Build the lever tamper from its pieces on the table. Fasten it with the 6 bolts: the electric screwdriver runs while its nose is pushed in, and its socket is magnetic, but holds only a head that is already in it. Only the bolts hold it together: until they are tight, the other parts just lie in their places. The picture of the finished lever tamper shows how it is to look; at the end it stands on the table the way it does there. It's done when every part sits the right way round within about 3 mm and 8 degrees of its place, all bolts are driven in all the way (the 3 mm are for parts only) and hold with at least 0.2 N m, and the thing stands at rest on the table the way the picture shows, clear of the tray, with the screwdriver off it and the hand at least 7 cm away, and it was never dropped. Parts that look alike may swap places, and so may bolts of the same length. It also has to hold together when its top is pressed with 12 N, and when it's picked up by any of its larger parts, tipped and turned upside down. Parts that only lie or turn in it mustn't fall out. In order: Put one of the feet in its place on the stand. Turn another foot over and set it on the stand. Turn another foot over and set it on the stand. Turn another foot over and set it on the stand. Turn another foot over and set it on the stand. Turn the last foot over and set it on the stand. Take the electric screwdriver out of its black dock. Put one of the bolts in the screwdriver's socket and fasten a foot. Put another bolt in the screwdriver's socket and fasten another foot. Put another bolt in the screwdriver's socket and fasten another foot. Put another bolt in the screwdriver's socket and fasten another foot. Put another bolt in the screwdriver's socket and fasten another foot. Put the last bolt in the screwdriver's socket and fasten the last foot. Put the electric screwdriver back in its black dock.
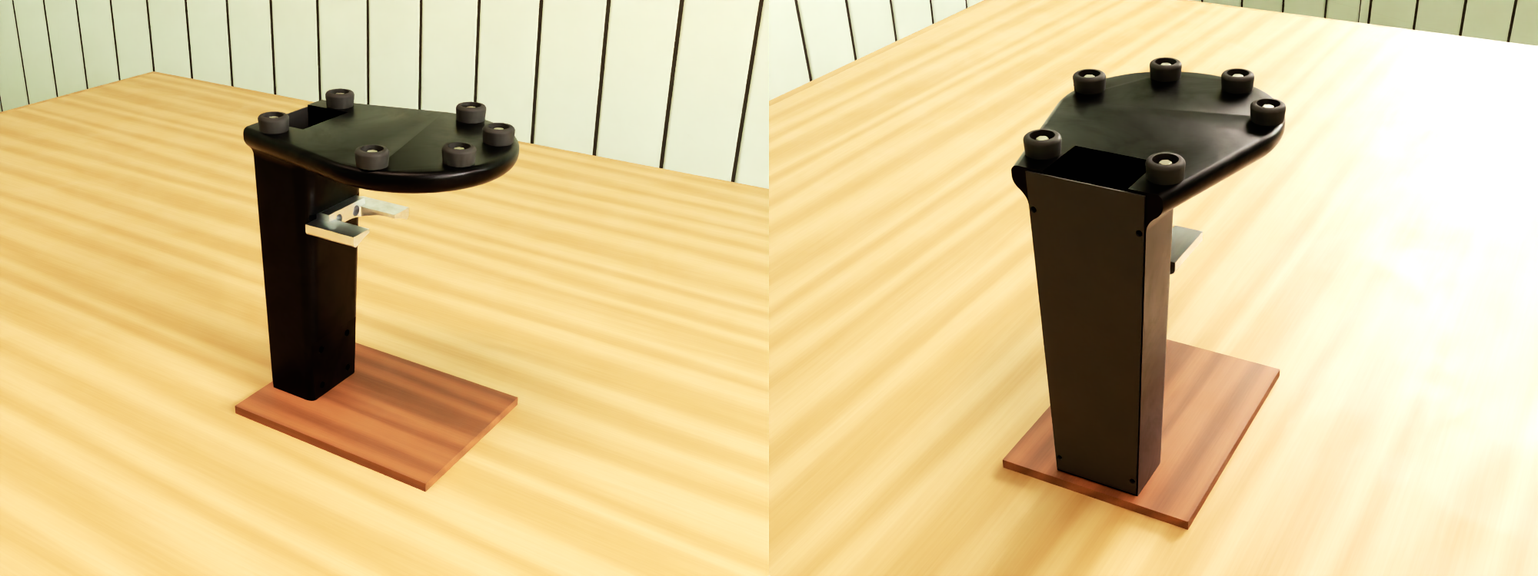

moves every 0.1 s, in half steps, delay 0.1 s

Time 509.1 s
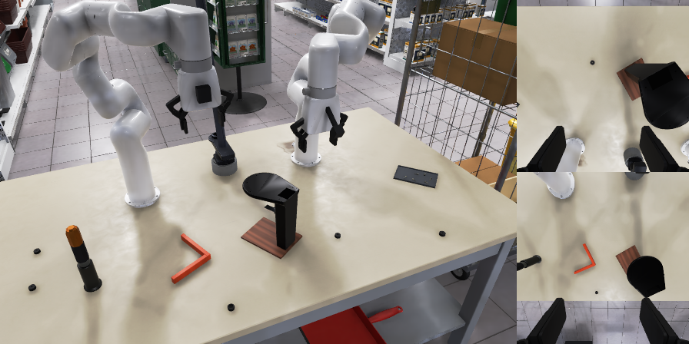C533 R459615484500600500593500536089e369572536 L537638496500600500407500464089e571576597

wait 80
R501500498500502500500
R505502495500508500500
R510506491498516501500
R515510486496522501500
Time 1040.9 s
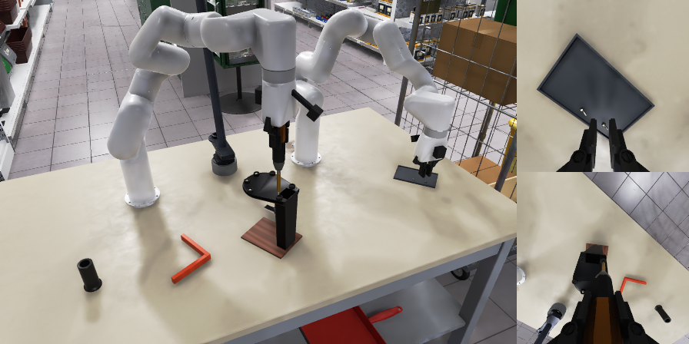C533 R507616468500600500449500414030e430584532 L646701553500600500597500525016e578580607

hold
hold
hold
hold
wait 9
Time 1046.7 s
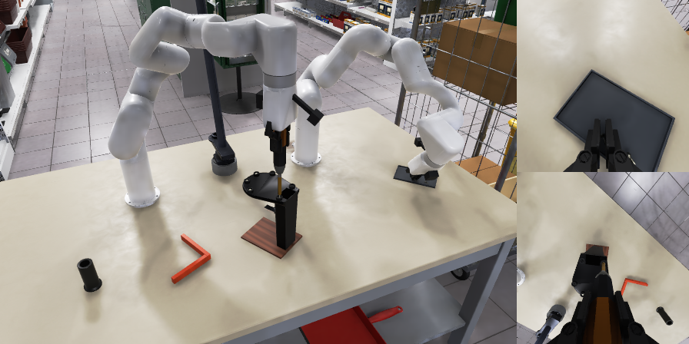C533 R508619468501600500449500414030e430583534 L638705556494582557600500510006e592590590

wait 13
L500496500
L500492500
L498486501500492500500
L497486503500480500500
L498490507500460500500e504504501
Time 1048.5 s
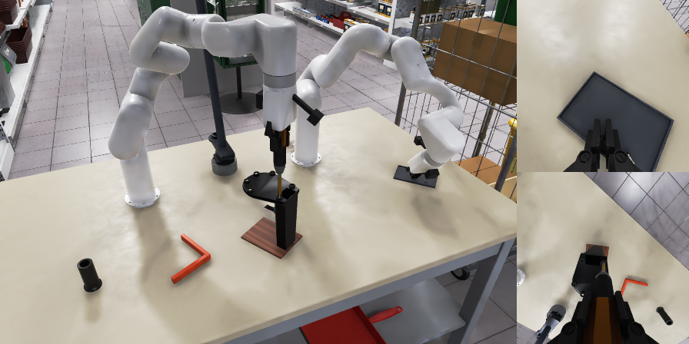C533 R508619468501600500449500414030e430583534 L638703556492582557599500514006e592590590

L496496507500444500500
L498500507500436500500
L500502506501436502500
L500500506501436502500e514514513
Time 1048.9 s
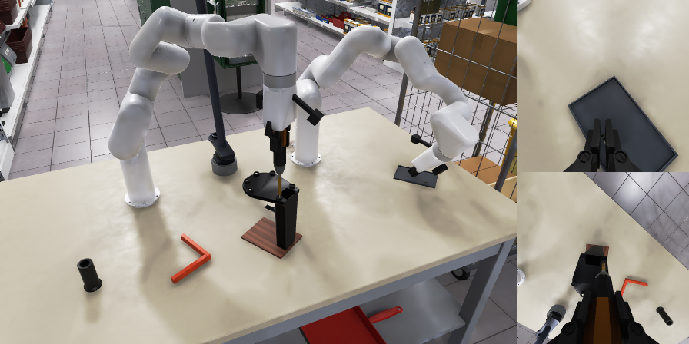C533 R508619468501600500449501414030e430583534 L637703557470582549585499553006e594592591

L497500505498438501500
L499500502500440500500
L501504504500444500500
L500508500498464501500
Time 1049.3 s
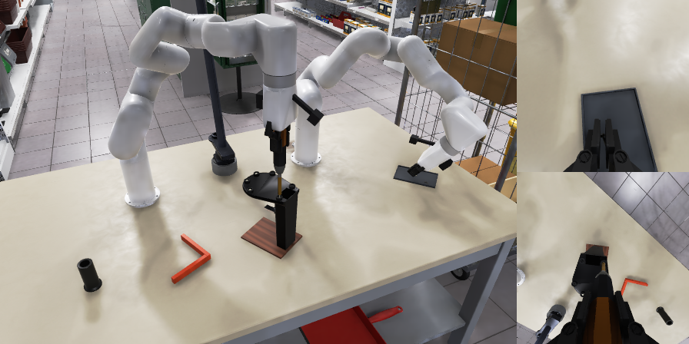C533 R508619468501600500449501414030e430583534 L637703558452582530552499585006e597594595

L503510503498484501500
L500510500501494502500
L500506500500498500500
hold
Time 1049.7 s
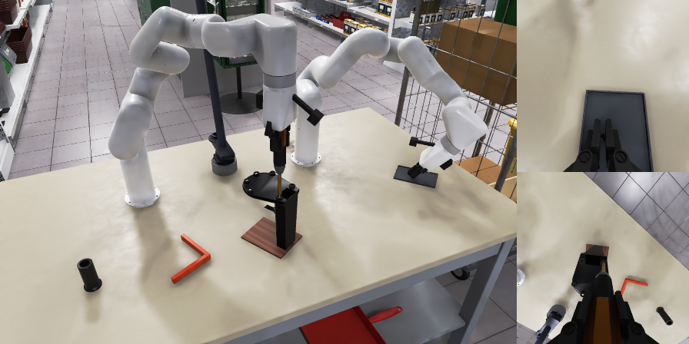C533 R508619468501600500449500414030e430583534 L637705558448582524541500591006e598596597

L498502501500500500510
L500500500e498498492
hold
hold
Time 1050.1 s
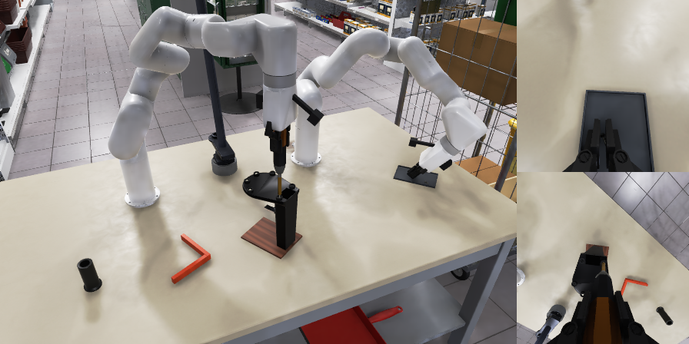C533 R508619468501600500449500414030e430583534 L637705558448582523541500591010e598595597

hold
hold
hold
L500496500
L500490500499502498493
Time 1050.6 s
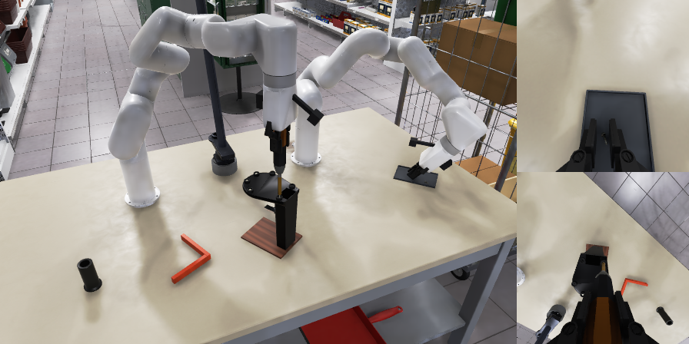C533 R508619468501600500449500414030e430583534 L637705558448582523541500591016e598595596

L498486501494502485500
L497484503485500469500
L495486503476500449500
L492494502470500436500
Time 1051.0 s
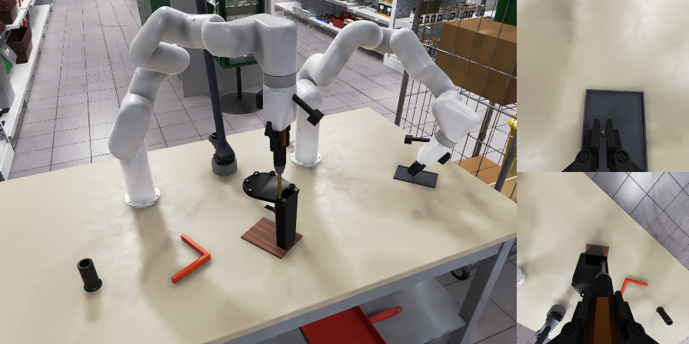C533 R508619468501600500449500414030e430583534 L637702559462591517541500591009e591588599

L490498503472500441500
L493500506480500458500
L497498505489498474500
hold
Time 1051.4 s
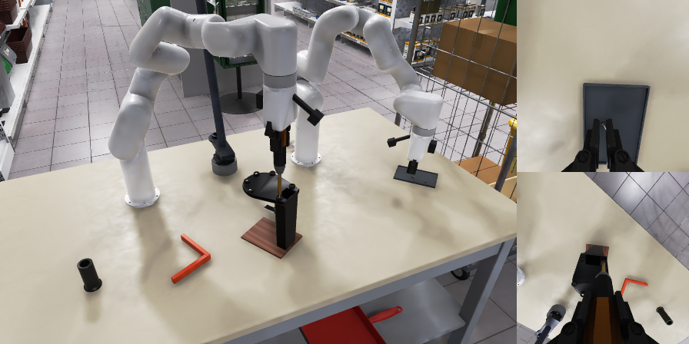C533 R508619468501600500449500414030e430583534 L635701559498600502542499591009e568574599

L500500500498500499500
hold
L500500500
hold
hold
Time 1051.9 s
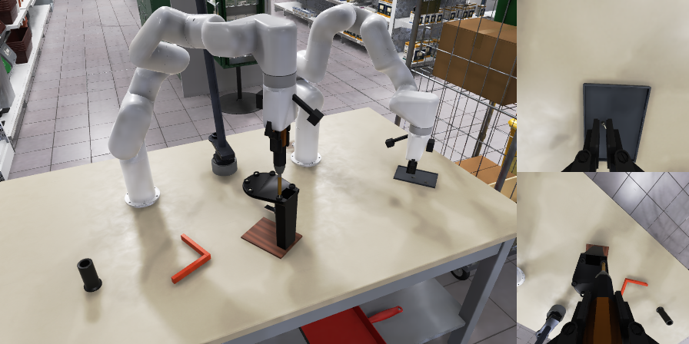C533 R508619468501600500449500414030e430583534 L635701559500600500542500591009e565573598

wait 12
R500502500
R500500500
R500498500
R501498502
R501498504
R499500502
R496500499
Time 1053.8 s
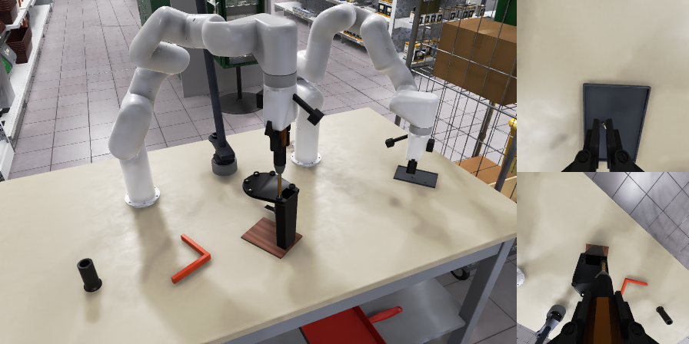C533 R508619468500600500449500414030e430583534 L635701559500600500542500591009e565573598

R497500495
R500500494501500502500
R506498500
R507496504
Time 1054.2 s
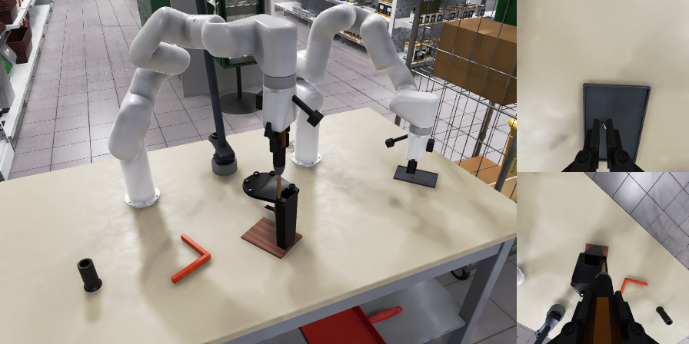C533 R508619468500600500449500414030e430584533 L635701559500600500542500591009e565573598

R499496504
R493498504
R494496500
R498494494
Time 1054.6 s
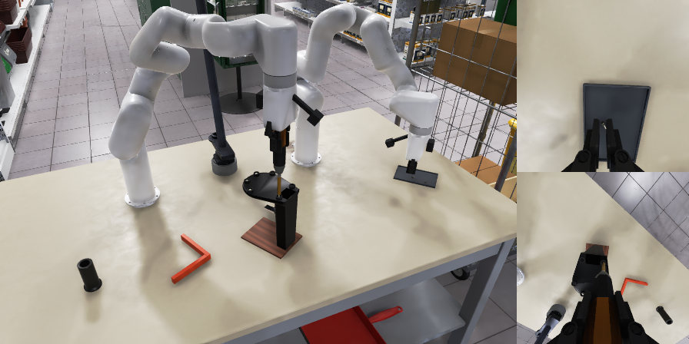C533 R508619468500600500449500414030e430583534 L635701559500600500542500591009e565573598

R505498495
R508500500
R504500507
R498500509
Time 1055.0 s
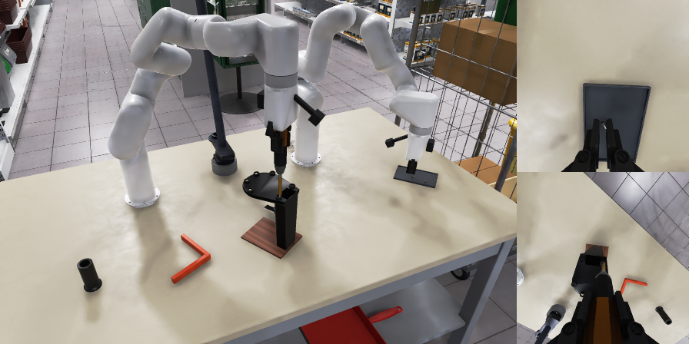C533 R508619468500600500449500414030e431584533 L635701559500600500542500591009e565573598

R495500505
R493500496e489492499
R497500495
R501502498
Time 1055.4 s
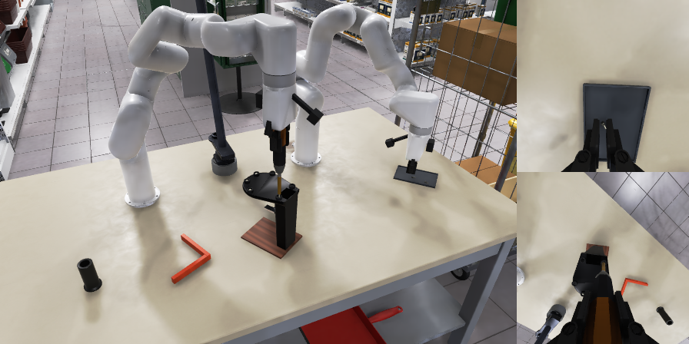C533 R508619468501600500449501414030e429583534 L635701559500600500542500591009e565573598

hold
R502502501
hold
hold
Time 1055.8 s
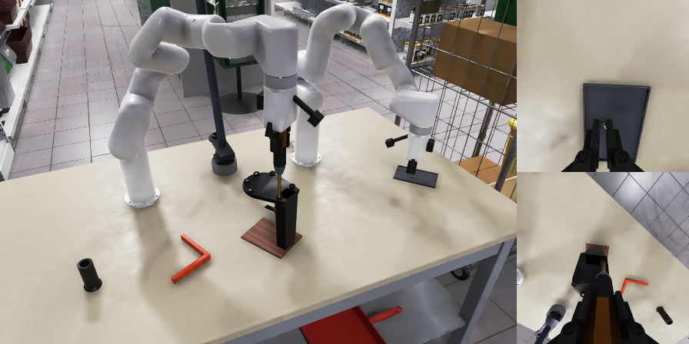C533 R508619468500600500449500414030e430583534 L635701559500600500542500591009e565573598

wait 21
R499500498
R499502498
R498504501
R498504501
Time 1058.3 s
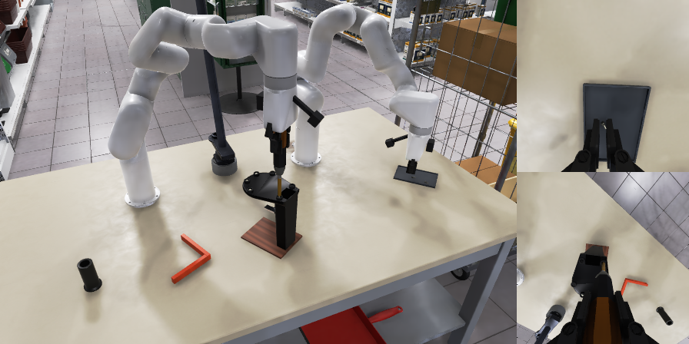C533 R508620468500600500449500414030e430583534 L635701559500600500542500591009e565573598

hold
R500502500
hold
R497502505
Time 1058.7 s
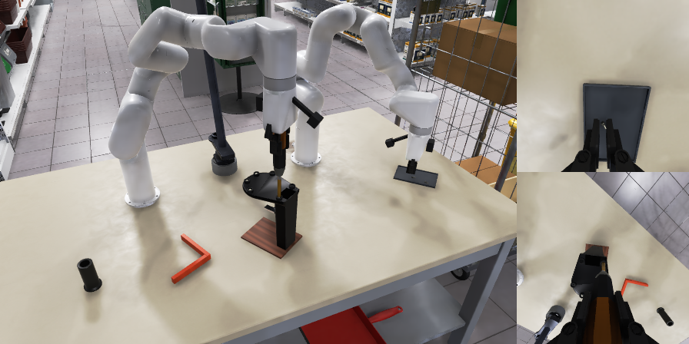C533 R508621468500600500449500414030e429583534 L635701559500600500542500591009e565573598

hold
R500502500
R504502499
R506502498
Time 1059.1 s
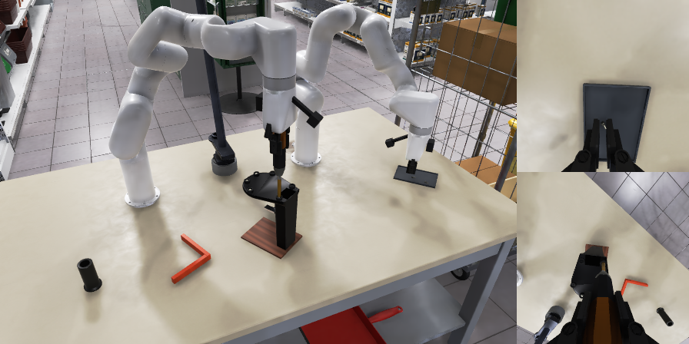C533 R508621468500600500449500414030e429582535 L635701559500600500542500591009e565573598

hold
R500500500
R496500499
R495500497
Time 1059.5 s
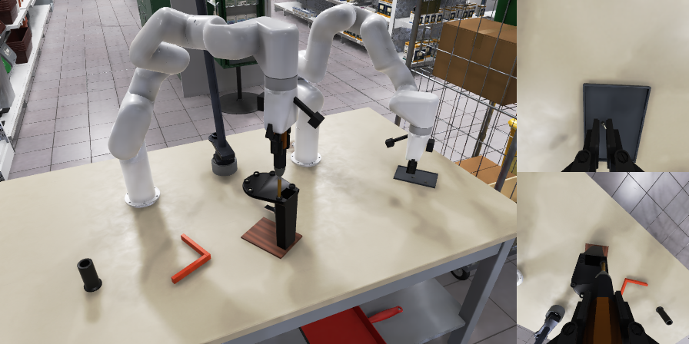C533 R508621468500600500449500414030e430583534 L635701559500600500542500591009e565573598

R496498499
R499498502
R502500506
R506500507
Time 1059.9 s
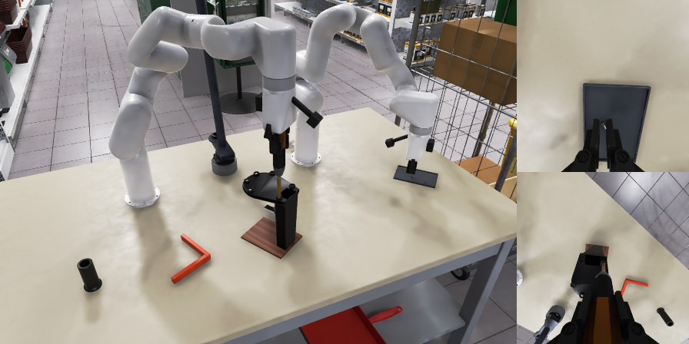C533 R508621468500600500449500414030e429582534 L635701559500600500542500591009e565573598

R506500507
hold
hold
hold
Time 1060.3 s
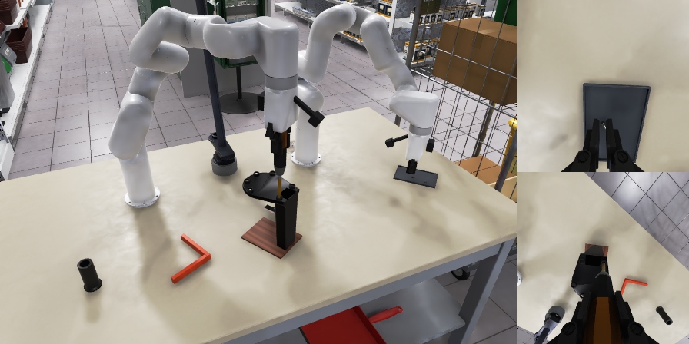C533 R508621469499600499449499414030e430583535 L635701559500600500542500591009e565573598

hold
hold
hold
hold
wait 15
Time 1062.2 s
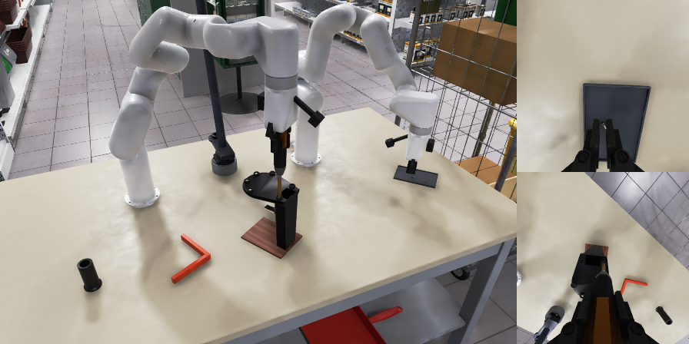C533 R508621469499600499449499414030e430583535 L635701559500600500542500591009e565573598

R499500498
R499502496
R499502496
R499504496
R498506499
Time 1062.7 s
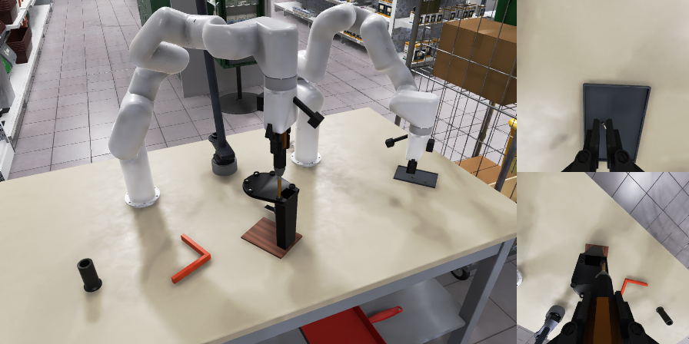C533 R508621468500600500449500414030e430583534 L635701559500600500542500591009e565573598

R498510499
R498510499
R500512500
hold
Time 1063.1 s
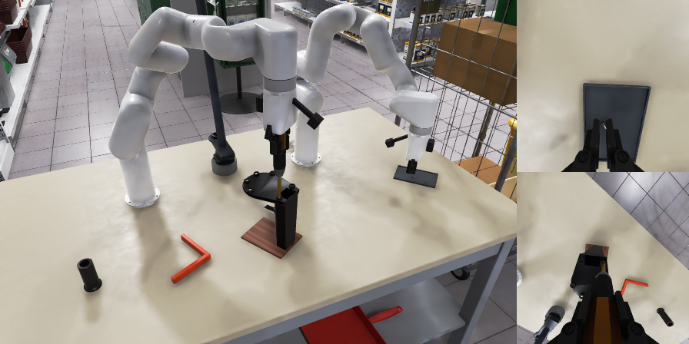C533 R508621468500600500450500414030e429583534 L635701559500600500542500591009e565573598

R500512500
hold
hold
hold
